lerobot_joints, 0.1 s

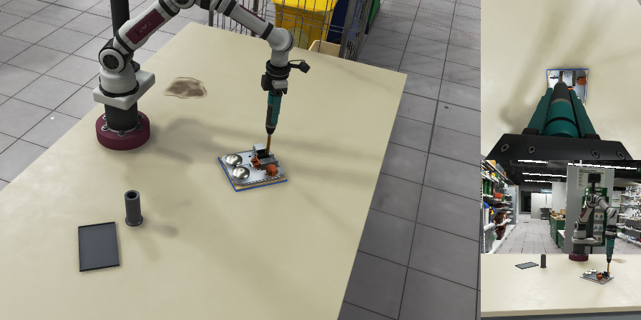R joints -10 37 78 -21 75 133, 466 83 933, 1 0 -100, 59 -81 0, 33. Camera 786 -1160 1820, -24 73 -64, 93 36 7
{"j1.pos": -10.2, "j2.pos": 37.4, "j3.pos": 78.1, "j4.pos": -21.5, "j5.pos": 75.4, "j6.pos": 133.0, "grip.pos": 41}

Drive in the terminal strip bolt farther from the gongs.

{"j1.pos": -10.1, "j2.pos": 37.8, "j3.pos": 77.4, "j4.pos": -21.6, "j5.pos": 76.4, "j6.pos": 107.5, "grip.pos": 39}
